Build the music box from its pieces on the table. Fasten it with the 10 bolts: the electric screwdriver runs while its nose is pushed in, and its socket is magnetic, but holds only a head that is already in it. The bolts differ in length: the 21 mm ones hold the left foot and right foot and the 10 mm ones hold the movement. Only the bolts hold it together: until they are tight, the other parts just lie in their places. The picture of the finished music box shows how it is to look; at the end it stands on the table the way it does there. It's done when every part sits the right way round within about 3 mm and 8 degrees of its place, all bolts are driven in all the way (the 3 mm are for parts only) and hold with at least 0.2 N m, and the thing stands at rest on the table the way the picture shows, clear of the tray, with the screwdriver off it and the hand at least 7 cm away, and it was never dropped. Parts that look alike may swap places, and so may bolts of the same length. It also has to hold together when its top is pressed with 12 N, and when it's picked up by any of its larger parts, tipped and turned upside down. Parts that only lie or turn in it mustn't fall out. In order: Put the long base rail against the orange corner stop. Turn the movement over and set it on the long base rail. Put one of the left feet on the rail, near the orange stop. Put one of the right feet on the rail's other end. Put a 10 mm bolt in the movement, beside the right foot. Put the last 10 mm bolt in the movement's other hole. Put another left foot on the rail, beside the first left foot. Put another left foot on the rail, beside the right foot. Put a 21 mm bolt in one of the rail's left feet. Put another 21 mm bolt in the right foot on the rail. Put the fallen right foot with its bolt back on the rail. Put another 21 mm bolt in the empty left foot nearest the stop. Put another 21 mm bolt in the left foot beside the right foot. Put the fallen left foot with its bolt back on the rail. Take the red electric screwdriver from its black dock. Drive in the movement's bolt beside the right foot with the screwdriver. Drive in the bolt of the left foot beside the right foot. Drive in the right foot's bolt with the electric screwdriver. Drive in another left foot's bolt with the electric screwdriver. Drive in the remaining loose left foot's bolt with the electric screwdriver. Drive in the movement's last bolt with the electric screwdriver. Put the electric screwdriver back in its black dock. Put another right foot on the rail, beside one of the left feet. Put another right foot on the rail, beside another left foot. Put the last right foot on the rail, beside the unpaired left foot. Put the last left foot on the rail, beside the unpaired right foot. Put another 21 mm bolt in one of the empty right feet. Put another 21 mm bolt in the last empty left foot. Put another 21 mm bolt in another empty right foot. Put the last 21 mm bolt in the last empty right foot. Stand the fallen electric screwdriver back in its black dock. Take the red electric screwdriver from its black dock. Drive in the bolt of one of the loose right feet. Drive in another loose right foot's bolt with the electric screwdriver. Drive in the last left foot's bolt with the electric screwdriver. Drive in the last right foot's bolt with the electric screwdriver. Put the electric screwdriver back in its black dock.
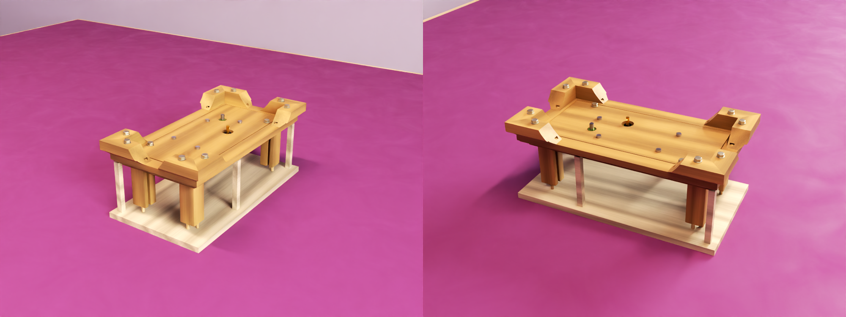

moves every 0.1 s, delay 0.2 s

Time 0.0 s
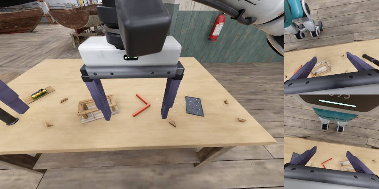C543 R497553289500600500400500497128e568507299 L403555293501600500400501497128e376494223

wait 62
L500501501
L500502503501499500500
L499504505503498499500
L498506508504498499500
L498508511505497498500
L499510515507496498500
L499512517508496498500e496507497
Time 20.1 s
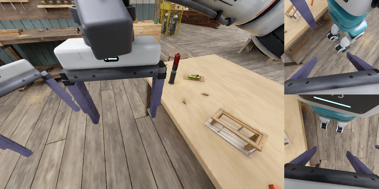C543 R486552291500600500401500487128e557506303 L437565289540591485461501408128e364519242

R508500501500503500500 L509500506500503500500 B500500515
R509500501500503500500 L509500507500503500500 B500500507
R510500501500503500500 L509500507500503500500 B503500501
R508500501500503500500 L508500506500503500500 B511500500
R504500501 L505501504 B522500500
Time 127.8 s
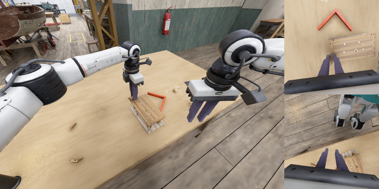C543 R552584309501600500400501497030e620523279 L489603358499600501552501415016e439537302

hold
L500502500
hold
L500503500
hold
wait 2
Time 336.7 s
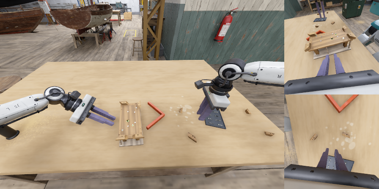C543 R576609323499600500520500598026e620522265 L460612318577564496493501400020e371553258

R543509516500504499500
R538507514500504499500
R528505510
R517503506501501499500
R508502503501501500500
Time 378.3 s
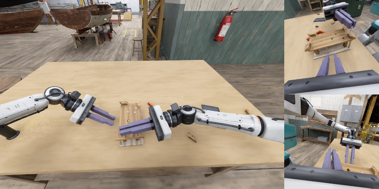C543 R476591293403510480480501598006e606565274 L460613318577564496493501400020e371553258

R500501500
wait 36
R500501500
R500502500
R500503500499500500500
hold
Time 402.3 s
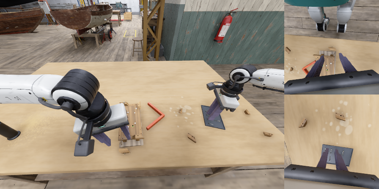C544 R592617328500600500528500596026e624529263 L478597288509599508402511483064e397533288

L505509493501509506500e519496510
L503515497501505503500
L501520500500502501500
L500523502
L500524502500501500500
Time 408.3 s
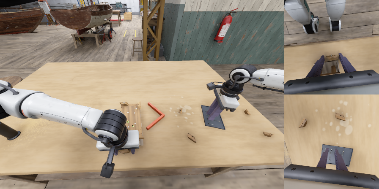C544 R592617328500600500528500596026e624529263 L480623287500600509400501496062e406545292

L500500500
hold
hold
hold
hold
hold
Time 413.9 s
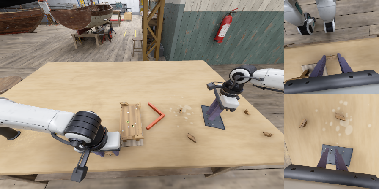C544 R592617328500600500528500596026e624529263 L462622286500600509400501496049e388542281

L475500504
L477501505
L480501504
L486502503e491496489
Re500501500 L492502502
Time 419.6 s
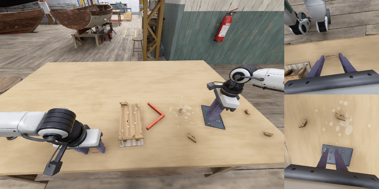C544 R592616328500600500528500596026e624529263 L447623288500600509400501496062e375539268

L500491500
L501488499500499500480
L500489500500495500500
L499492500499491499500
L499495500499487499500
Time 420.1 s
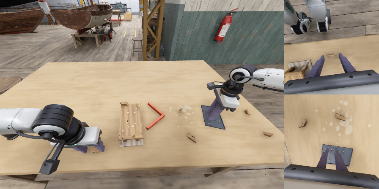C544 R592616328500600500528500596026e624529263 L447618289500600509400501493062e375537268

L499498500499484499500
L499499501499482499500
L498499501499482499500
L498499500499482498500
L498500500499482498500
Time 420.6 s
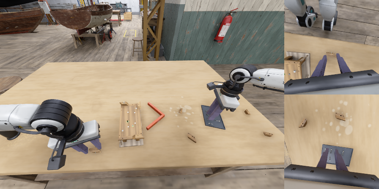C544 R592616328500600500528500596026e624529263 L446616289500600507407502464042e375538267

L499500500499482499500
L499499500499483499500
L499499500500483499500
L498499500499482499500
L499499499499482499500
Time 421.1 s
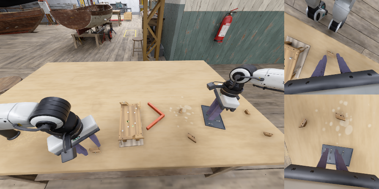C544 R592616328500600500528500596026e624529263 L445616289500600506424504435042e374538266

L499499500499482499500
L498499500499483500500
L498500500499483500500
L499500500499482499500
L499499500499482499500
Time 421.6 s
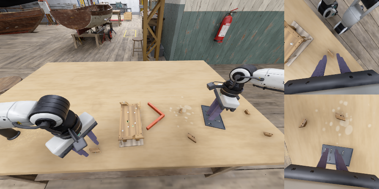C544 R592616328500600500528500596026e624529263 L445616289500600504451503413042e373539266

L498499500499482500500
L498499500499482500500e500497500
L499499500499483500500
L499499500499483500500
L499501500500485499500
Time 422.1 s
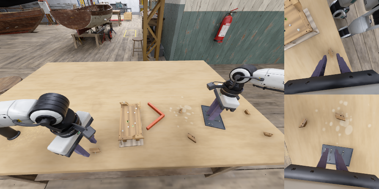C544 R592616328500600500528500596026e624529263 L444615289500600502483502401042e373539265

L499503500500487499500
L499504500499492500500
L500504500500496500500
L500503500
hold
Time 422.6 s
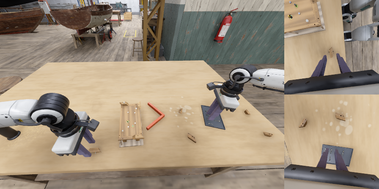C544 R592617328500600500528500596026e624529263 L443617289500600501503501400042e373540265

hold
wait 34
L500501500500500500488
L499505500
L499510500
L499512500500499500500
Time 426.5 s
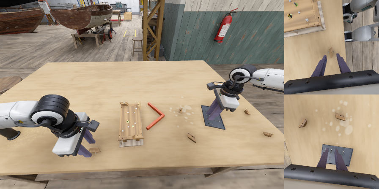C544 R592617328500600500528500596026e624529263 L443618289500600501503501400040e373541264

L500513500
L501510500
L500506500
hold
hold
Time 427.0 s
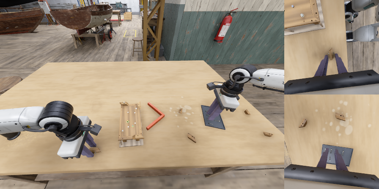C544 R592617328500600500528500596026e624529263 L443623289500600501504501400030e373543265

L500500500500500500479
hold
hold
hold
hold
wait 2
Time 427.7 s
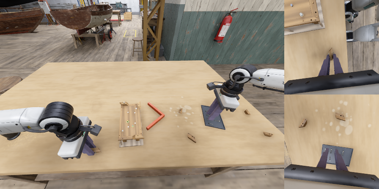C544 R592617328500600500528500596026e624529263 L443624289500600501504501400014e373543265

L500500500500500500495
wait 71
R500498500 L500499500
R498493500 L500496500
R491488501500500502505 L500491500
R480483502499501504500 L501486501500501500500
R470480503498502506500 L502483504502502500500
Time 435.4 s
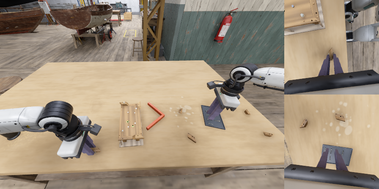C544 R590614328499600500528500596026e624528263 L443622289500600501504501400014e373542264

R461481504497503507500 L503482509504505499500
R454482505497503509497 L505483514507508498500
R451483505496503510500 L507485520510510497500e499492498
R451483505496504509500e484493518 L509486524511511497500
R452483505497504509500 L510486525512512497500
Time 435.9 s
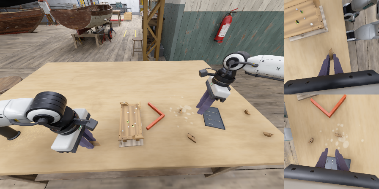C544 R569604330484599495532510594031e618526271 L445612295504599511493512401014e372539264

R452482506497503510500 L510485525513512498500
R451483506497503510500 L509485524513512499500
R450483507496503509500e480496517 L509484525513512499500
R450482506496503509500 L509484524513511499500
R451482506496503510500 L509485524514511500500
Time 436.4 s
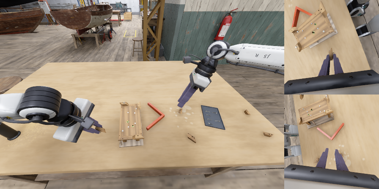C544 R542595334467594490535522591028e608524281 L451604308512594532472534410014e372537263

R452483505496504510500 L510485524514511500500
R452483505496504509500 L510485524513511501500
R451482506496503509500 L509485524514511501500
R452482506496503510500e475500513 L509484525514510502500
R452482505496503509500 L508484524514510502500e500499500
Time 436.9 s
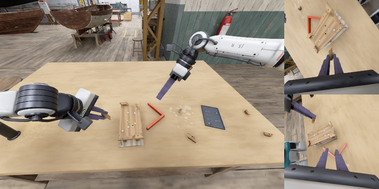C544 R515585338451586486536535587028e596524290 L456596322520583552454555430014e372537263

R452481505496503509500 L508484524515510503500
R452481505496503509500 L508484523515509503500
R454485506496503509500 L509484523515508503500
R458488505496502508500 L509482523515508504500
R465495502497502506500 L509483522515508504500
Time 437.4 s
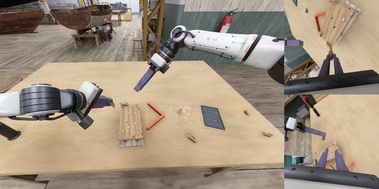C544 R489575341437575482534548581028e581525297 L461588335527568568441568456014e372537264

R474503500 L508485521514507504500
R483508498500501502500 L507488517512506503500
R490508499 L505491512508504502500
R495505499 L503494508505502502500
hold
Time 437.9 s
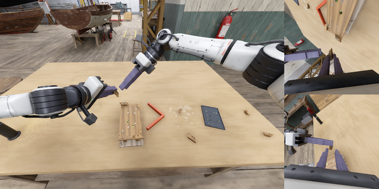C544 R476576341432571481532552579028e573528299 L465580344532553579432571480014e374539266

R500501500
hold
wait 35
R498502500
R496504499
R495505498501499500500
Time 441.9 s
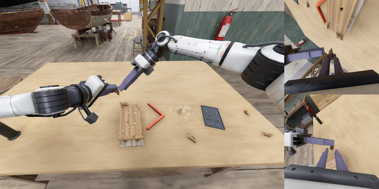C544 R476577341432571481532552579028e573529299 L466579345532551580431570482014e374539266

R494506498
R493508498
R493508498
R493507498
R495505498
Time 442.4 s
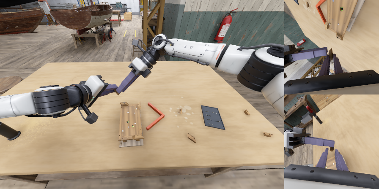C544 R473581340432571481531551580028e571531300 L466579345532551580431570482014e374539266

R497503499
hold
hold
R500500500500500500482
hold
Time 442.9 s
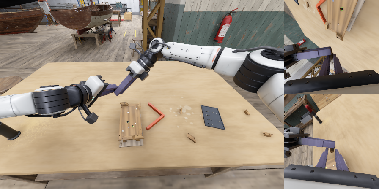C544 R471583340432571481531551580028e570531300 L466579345532551580431570482014e374539266

hold
hold
hold
hold
hold
R500500500500500500494
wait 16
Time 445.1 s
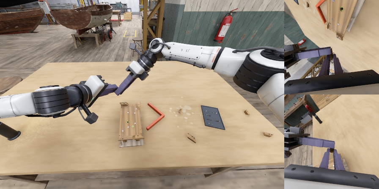C544 R471583340432571481531551580016e570531300 L466579345532551580431570482014e374539266

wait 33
L500500500500500500515
L500500500500500500513
hold
hold
hold
L499499499
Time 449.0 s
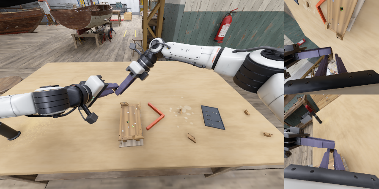C544 R471583340432571481531551580016e570531300 L466579345532551580431571482027e374539266

L498497496
L497494492
L495491487500500500493
L494489483499500499500
L493489480498500497500
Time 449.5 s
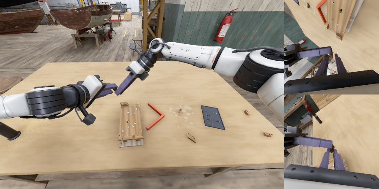C544 R471583340432571481531551580016e570531300 L464577342532551580431570482020e372538264

R501501497501499499500 L494494482495500494500
R502503493503498498500 L497501486492500491500
R503505487505497495500 L499507490490500489500
R505507481507494492500 L500511493488500488500
R507509475509492489500 L501512495487500488500
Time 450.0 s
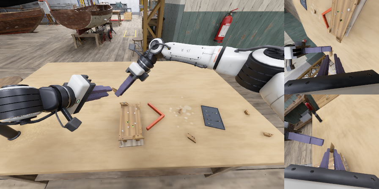C544 R471584337435574482531547583016e571529300 L462576333539556573441576473020e367537254

R509510473510491488500 L502512495487500488500
R510510472510491488500 L502511495487499488500
R509510472509491488500 L501511495486499488500e498498495
R509510471508490487500 L501512495486499489500
R509511471508489487500 L501512494486499490500
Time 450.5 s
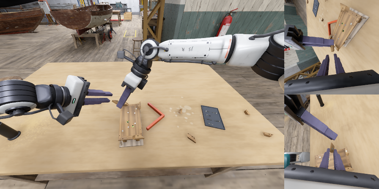C544 R475589322455589488524525594016e572518298 L462582331552563559459578453020e365537250

R509511471507489487500 L501511494486499490500
R509510472506490487500 L501510495485498490500
R509510471506490486500e477482491 L501511494484498491500
R509509471506489486500 L501511494485499492500e501502504
R508508473505489487500 L501509494485498492500
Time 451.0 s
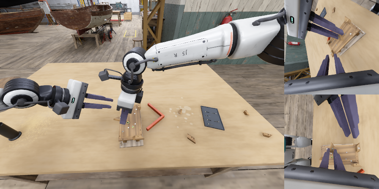C544 R480596306481598495509507599016e563508295 L463590328562567542475567431020e365540250

R507509477504491489500 L501509495484498492500
R506513483503493492500 L501513494483498493500
R503512490501496495500 L500511495484498494500
R502510495500498498500 L500510494484498494500
R501508497 L500510494483499495500
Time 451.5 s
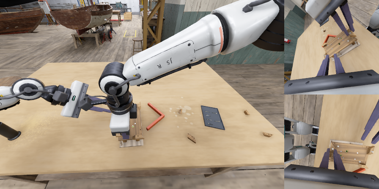C544 R483601295499600500494500600016e552503293 L463594325570568524485546412020e367541253

R500505499500500500500 L501511494483499496500
L501510494483498496500
L500511494483498496500
L500511495484498497500e506502512
L500516496487499498500
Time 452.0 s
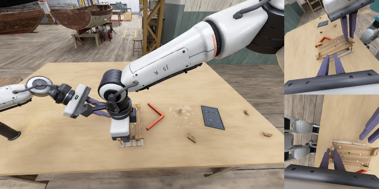C544 R483603294500600500494500600016e551504293 L463600321575566504491516402020e369544259

L500520497491499499500
L500524498495500499500
L500527499498500500500
L499523500
L500516500
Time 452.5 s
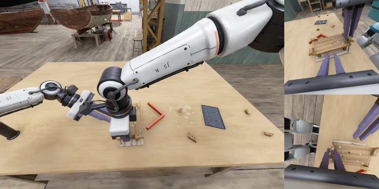C543 R481600292500600500493500600016e549502291 L461609318577564495493501400020e370545260

L500508500
hold
L499501500
hold
hold
hold
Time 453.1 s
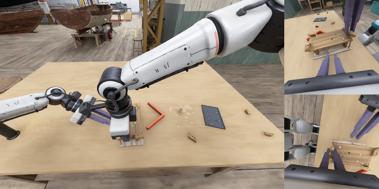C543 R481600292500600500493500600016e549502291 L461613318576564496493501400020e371547261

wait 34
R499501500
R498501500
R498502500500499500500
R499502500
R499503500
hold
R500502500
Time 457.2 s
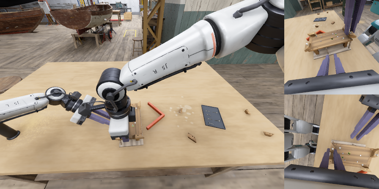C543 R480601292500600500492500600016e548502291 L461613318576564496493501400020e371547261

R500502500
R500502500
R500502500
hold
hold
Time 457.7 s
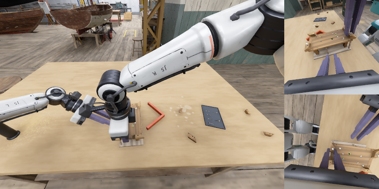C543 R480602292500600500492500600016e548503292 L461613318576564496493501400020e371547261

R501500500
hold
R500501501
hold
R500502500
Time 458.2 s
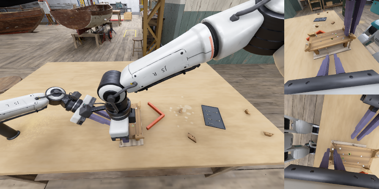C543 R480602292500600500492500600016e548503292 L461613318576564496493501400020e371547261

R500502499
R500502500
R500502500
hold
hold
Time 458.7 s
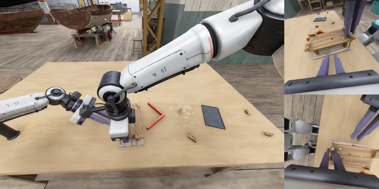C543 R480603292500600500492500600016e548503292 L461613318576564496493501400020e371547261

hold
hold
hold
hold
hold
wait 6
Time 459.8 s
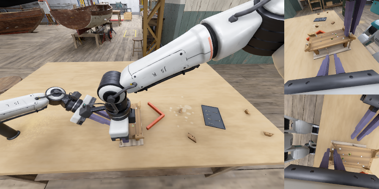C543 R480603292500600500492500600016e548503292 L461613318576564496493501400020e371547261

hold
hold
hold
hold
hold
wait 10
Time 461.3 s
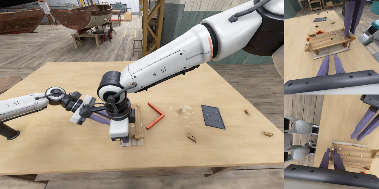C543 R480603292500600500492500600016e548503292 L461613318576564496493501400020e371547261

hold
hold
hold
hold
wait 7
R501501500500500500509
